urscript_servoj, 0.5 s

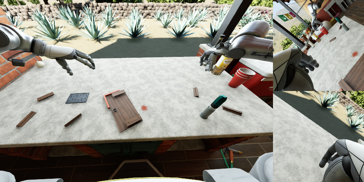R joints 73 96 -69 116 77 -58 49, 621 -447 242, -3 2 -100, 100 -5 -3, 28, tips 15 20 122, 17 81 124, 7 47 80, -11 43 71. L joints 46 85 -22 123 117 -57 -31, 553 264 287, 25 -19 -95, -21 95 -24, 104, tips 9 10 133, 25 -113 135, 6 -113 135, -11 -113 132. Torso joints 614. Base. Camera 135 -4 553, 69 -3 -72, -4 -100 0
servoj([1.2729, 1.6684, -1.2052, 2.0327, 1.3452, -1.0111, 0.8548]) # right
rq_move(186) # right
set_thumb([0.015, 0.020, 0.122]) # right
set_index([0.017, 0.081, 0.124]) # right
set_middle([0.007, 0.047, 0.080]) # right
set_ring([-0.011, 0.043, 0.071]) # right
servoj([0.8040, 1.4799, -0.3760, 2.1469, 2.0376, -0.9961, -0.5351]) # left
rq_move(0) # left
set_thumb([0.009, 0.010, 0.133]) # left
set_index([0.025, -0.113, 0.135]) # left
set_middle([0.006, -0.113, 0.135]) # left
set_ring([-0.011, -0.113, 0.132]) # left
set_torso([0.614])
set_base([0.000, 0.000, 0.0000])

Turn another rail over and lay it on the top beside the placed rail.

servoj([1.1773, 1.6683, -1.2065, 1.8970, 1.6500, -0.8028, 0.2355]) # right
rq_move(196) # right
set_thumb([0.015, 0.021, 0.123]) # right
set_index([0.017, 0.078, 0.123]) # right
set_middle([0.007, 0.047, 0.079]) # right
set_ring([-0.011, 0.044, 0.070]) # right
servoj([0.8049, 1.4795, -0.3767, 2.1470, 2.0367, -0.9967, -0.5343]) # left
set_index([0.025, -0.112, 0.134]) # left
set_base([0.000, 0.000, -0.0003])
